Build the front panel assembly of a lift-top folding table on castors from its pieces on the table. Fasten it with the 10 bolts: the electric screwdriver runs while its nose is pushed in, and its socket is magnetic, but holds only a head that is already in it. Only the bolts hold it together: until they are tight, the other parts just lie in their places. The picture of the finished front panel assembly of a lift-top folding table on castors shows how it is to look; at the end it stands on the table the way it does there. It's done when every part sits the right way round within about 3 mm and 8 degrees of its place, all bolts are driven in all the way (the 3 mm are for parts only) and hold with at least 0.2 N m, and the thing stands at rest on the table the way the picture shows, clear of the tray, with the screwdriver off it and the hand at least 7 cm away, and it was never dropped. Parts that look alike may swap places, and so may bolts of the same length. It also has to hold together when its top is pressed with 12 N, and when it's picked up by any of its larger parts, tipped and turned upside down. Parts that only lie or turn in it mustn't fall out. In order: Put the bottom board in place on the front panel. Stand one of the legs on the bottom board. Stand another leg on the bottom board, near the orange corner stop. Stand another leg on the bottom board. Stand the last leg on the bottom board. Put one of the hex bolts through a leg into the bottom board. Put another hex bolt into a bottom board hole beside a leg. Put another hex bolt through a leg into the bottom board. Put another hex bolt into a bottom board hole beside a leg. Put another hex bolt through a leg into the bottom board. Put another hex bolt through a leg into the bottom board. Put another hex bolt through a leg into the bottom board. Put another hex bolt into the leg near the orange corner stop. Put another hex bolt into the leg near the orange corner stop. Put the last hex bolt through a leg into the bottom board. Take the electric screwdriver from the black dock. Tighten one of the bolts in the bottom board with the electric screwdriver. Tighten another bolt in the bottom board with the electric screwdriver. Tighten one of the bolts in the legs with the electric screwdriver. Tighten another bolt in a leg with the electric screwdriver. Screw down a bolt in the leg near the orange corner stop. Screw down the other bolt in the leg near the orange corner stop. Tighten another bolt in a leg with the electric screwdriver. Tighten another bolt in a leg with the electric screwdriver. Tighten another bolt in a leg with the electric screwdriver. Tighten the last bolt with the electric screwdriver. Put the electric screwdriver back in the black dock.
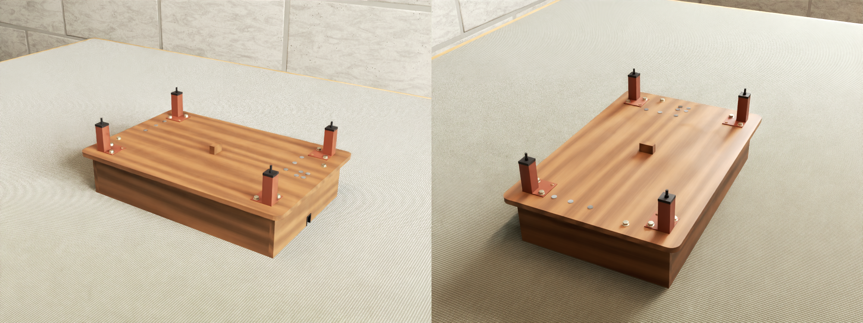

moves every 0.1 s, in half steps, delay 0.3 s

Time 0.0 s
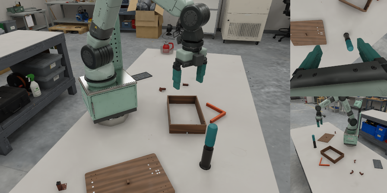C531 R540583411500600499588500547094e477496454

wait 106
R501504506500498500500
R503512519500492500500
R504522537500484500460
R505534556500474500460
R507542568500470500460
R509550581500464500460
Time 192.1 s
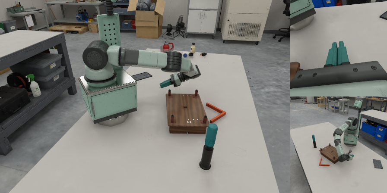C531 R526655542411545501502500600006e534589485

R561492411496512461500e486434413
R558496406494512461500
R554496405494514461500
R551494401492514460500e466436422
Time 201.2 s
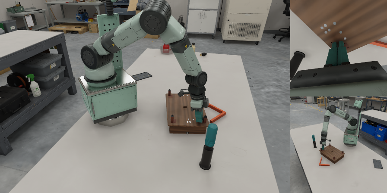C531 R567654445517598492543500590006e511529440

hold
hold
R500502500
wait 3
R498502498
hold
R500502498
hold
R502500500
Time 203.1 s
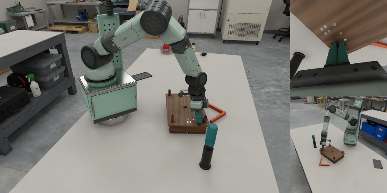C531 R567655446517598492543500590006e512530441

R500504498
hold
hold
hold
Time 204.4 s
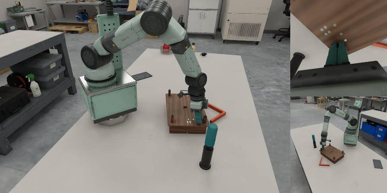C531 R567655445517598492543500590006e514529446

hold
hold
R502502500
hold
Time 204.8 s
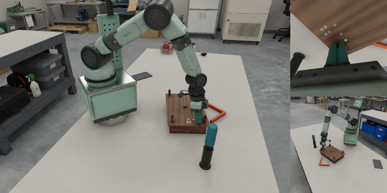C531 R567655445517598492543500590006e515528450

R502502502
R500502502
hold
R498502500
hold
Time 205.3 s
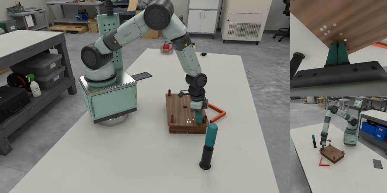C531 R567655446517598492543500590006e515528450

R500502498
hold
R502502500
hold
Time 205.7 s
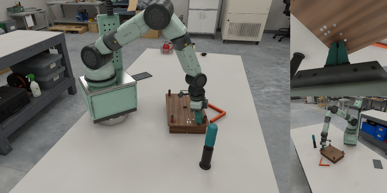C531 R567655446517598492543500590006e515528450

hold
R500500500
hold
R500502500
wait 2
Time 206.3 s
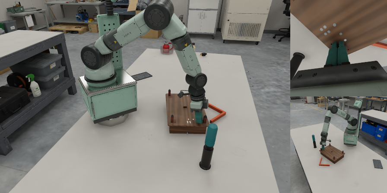C531 R567655446517598492543500590006e515528450

hold
Re508498526
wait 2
R500500500
R500500500500500500514
R500500500500500500509
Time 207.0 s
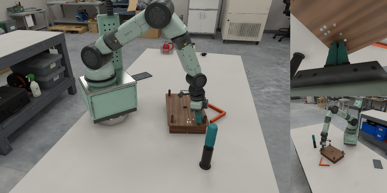C531 R567655446517598492543500590006e516527453

hold
hold
R500496500
R498484502
R498470502
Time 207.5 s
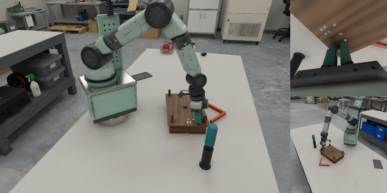C531 R567655446517598492543500590015e516527453

R493466503
R491472505
hold
R500496500
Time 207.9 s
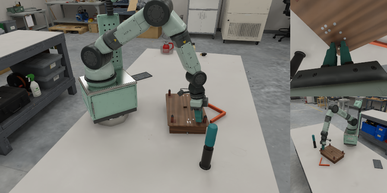C531 R566651446517598492543500590015e513523453

hold
hold
hold
hold
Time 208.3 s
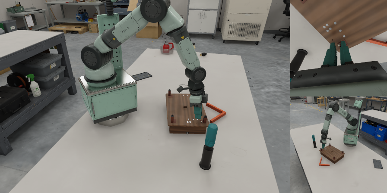C531 R566648446517598492543500590015e512522453

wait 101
R500496502
R498482512500498502500
R494474527501494504500
R489476553503486509500
R484486574502480512500
R483496592500476514500
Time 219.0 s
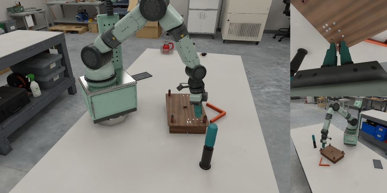C531 R565645449516598493541500591015e510519454

R484504589500478512500
R490504551501488506500e506508501
R498502514e499510467
R500500500e499512459
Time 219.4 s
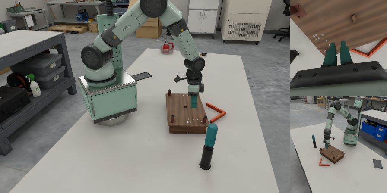C531 R562643465508600495527503596015e510518459

R498502512500496502503e500510474
R488506551500486502500
R480508588500480502500
R475508601498476502495
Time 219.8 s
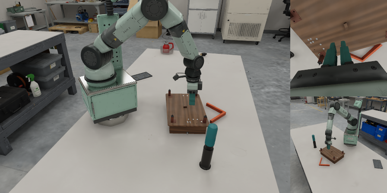C531 R561644470506600495523503597015e511520455

R476508599498476500500
R475508603498476498500e510500564
R475508601499478496500
R472508599501478496500
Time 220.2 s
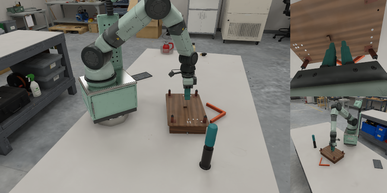C531 R556645491506600495506505600013e514520468

R472508599501476494500
R471510601501476494500
R470510598501476494500
R466508600501476494500
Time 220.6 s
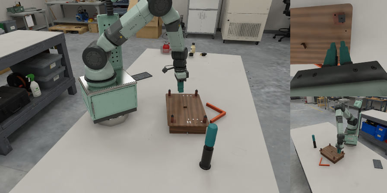C531 R550647514511599496488505599013e515520484

R464508599501476492500
R462508597503476492500e482508572
R458508595503476494500
R454508596503474494500
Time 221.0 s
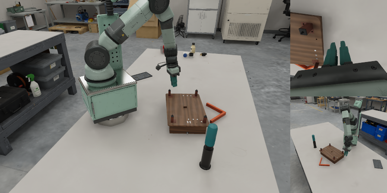C531 R543649536516599499470506595013e512521502

R452508596503474494500
R450508593503476494500
R449508591505476495500
R444508592505474493500
